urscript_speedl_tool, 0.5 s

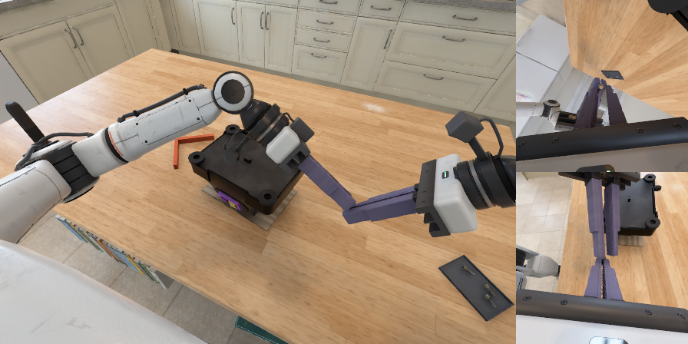R 168 372 245, -63 74 23, 54 20 82, 4. L 151 351 264, 73 57 -38, 7 48 87, 17. Base. Head 25 47. Camera 557, 0 73 68, 100 0 0

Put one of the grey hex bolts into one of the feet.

speedl(in_tool([0.000, 0.000, 0.000, 0.00, 0.00, 0.00]), a=5) # right
rq_move(254) # right
speedl(in_tool([0.000, 0.000, 0.001, 0.00, 0.00, 0.00]), a=5) # left
rq_move(255) # left
set_base([0.000, 0.000, 0.000])
set_head([0.00, 0.00])
